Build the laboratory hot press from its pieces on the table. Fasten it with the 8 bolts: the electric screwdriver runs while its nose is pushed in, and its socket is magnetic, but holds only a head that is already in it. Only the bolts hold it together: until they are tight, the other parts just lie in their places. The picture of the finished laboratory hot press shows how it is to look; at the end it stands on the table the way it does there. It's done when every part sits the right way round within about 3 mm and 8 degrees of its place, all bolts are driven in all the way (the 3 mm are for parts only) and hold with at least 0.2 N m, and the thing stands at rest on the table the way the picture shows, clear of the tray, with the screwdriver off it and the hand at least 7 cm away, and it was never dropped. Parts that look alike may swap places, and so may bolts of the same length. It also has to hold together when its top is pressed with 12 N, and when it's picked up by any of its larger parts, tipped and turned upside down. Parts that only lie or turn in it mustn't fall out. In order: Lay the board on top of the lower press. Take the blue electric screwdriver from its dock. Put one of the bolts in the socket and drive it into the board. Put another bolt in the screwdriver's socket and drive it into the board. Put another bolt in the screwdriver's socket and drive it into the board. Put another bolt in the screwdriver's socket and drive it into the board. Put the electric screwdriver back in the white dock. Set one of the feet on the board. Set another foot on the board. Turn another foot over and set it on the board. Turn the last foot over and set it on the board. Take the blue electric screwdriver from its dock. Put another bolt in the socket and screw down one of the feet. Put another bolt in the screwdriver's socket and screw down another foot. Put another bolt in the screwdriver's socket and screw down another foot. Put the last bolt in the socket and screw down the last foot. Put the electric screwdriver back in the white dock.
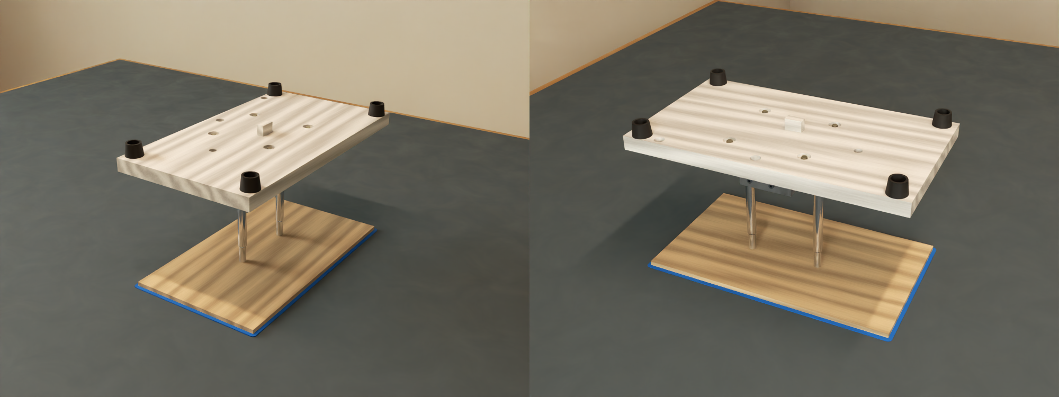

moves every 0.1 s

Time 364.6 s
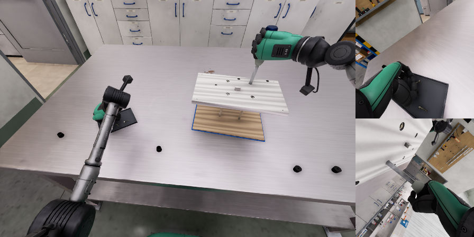C550 R564556376504509600401515502000t535564602i520538567m506537567r490533562l478532559e608568252 L428624356502598518596503473000t518459605i519446607m507455562r490457556l478458551e435601259 E506539

hold
Rm500507493
Ri500506490
hold
hold
Rm499507493
hold
Rr499511495
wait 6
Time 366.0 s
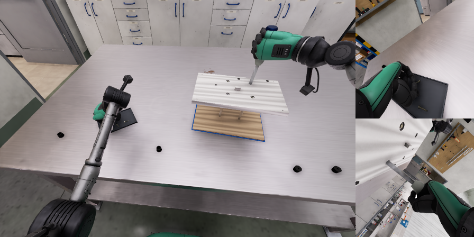C550 R564556376504509600401515502000t535564602i520538567m505537567r491533562l478532559e608568252 L428624356502598518596503473000t518459605i519446607m507455562r490457556l478458551e435601259 E506539

R499505501m500507493 L501498500502502499500e490500497
R499502501500500500500 L502493499504506498500
R499498501499500500500 L504491498506511497500
R499496501l501510488 L507492497508514495500
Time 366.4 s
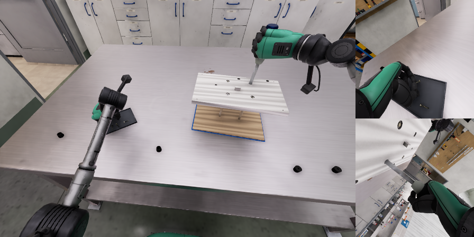C550 R564555377504511599401515502000t535564602i520538567m505537567r491533562l478532559e608567252 L429621355507597523594502465000t518459605i519446607m507455562r490457556l478458551e431602256 E506539

R499494500500499500500 L511492495508516494500
R500489499 L515490494508516494500e488504478
R500483499500501500500m500507493 L518490493508516493500
R499483499500504500500 L520491493508516492500
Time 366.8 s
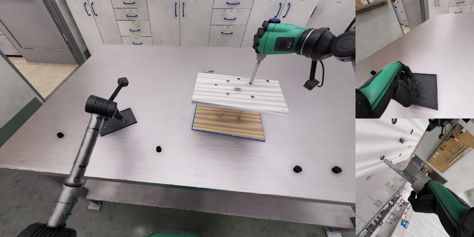C550 R564551376504511599401515502000t535564602i520538567m505537567r491533562l479532560e608566253 L436617353521593531583499444000t518459605i519446607m507455562r490457556l478458551e427604246 E506539

R496482497500506501500l500510488 L519492494508516492500
R494482495500507501500i501505490 L516493494507516492500
R490480492500509501500l499510488 L515494494506516491500
R486480490501511502500 L514494495506515491500
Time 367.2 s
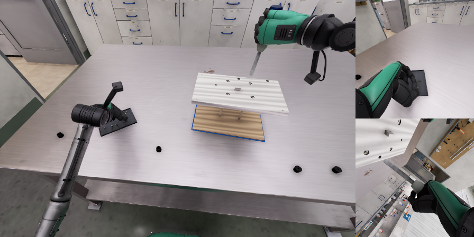C550 R561544375514510599402514512000t535564602i520538567m505537567r491533562l478532560e609563254 L444614351540586533567497426000t518459605i519447607m507455562r490457556l478458551e423605239 E506539

R483483488502512502500 L514494496505515491500e485497489
R483488487502512503500 L514494496505516490500e478494492
R482491487502512503500 L515494496504516490500
R481492486502512503500 L515494496503516490500
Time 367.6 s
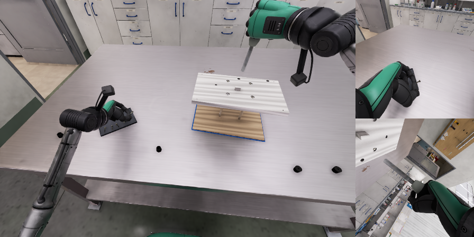C550 R555538369530508595405510529000t535564602i520538567m505537567r491533562l478532559e605568256 L451611349558577527548494413000t518459605i519447607m507455562r490457556l478458551e416603236 E506539

R480494485502512503500 L515494496503516489500
R480496485502512504500 L514494496503516489500
R479498486501513504500 L514494496502516489500
R479500486500513504500 L515494497501516489500
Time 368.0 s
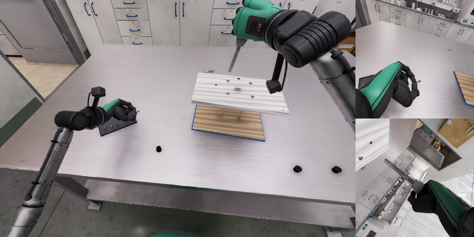C550 R547536363545507589411504545000t535564602i520538567m505537567r491533562l478532559e595575260 L458608347574566514525492404000t518459605i519447607m507455562r490457556l478458551e412601236 E506539

R478501486500512504500i500506490 L515494497501516489500
R478501486499512504500 L516494497500516489500
R478501487499512504500r498511495 L516494497499516489500
R478501487498512504500 L516495497499516490500
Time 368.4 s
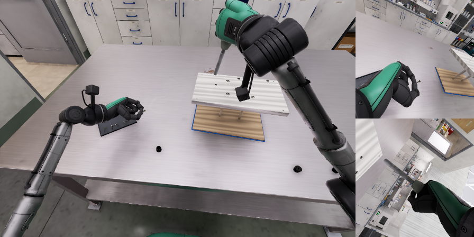C550 R538537357560510580420499560000t535564602i520538567m505537567r491533562l478532559e583580266 L466605345585553495501490400000t518459605i519447607m507455562r490457556l478458551e411599241 E506539

R478503488497512504500 L516495498498516490500
R478505488497511504500l499509488 L517494498498516490500
R479507489496511504500e473497512 L517494498497515490500
R480509490495512504500e478491514 L517494497496515490500
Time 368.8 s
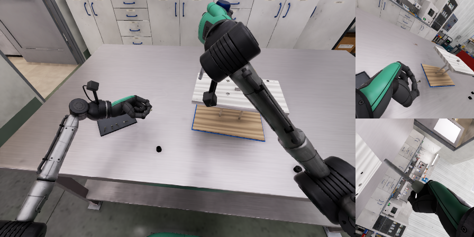C550 R530539352571517568431498572000t535564602i520538567m505537567r490533562l478532559e570580271 L473603343588540474476489404000t518459605i519447607m507455562r490457556l478458551e414599250 E506539

R481510490495512504500 L517494497496516490500
R482513491495511504500 L517494498496516490500
R482516491496511503500 L518494498495516491500
R483519490496511503500e478500503 L518494497494516492500
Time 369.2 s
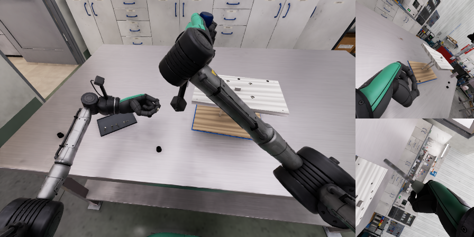C550 R522546348581525554444499583000t535564602i520538567m505537567r490533562l477532559e560578275 L481600341584525451453488413000t518459605i519447607m507455562r490457556l478458551e419597260 E506539

R485520490496510503500 L518495497494516492500
R487519491497509503500l500510488 L518495497494515492500
R489518492497508503500r499511495 L517495497494514493500
R491517493498508502500e489500500 L514495498494512495500
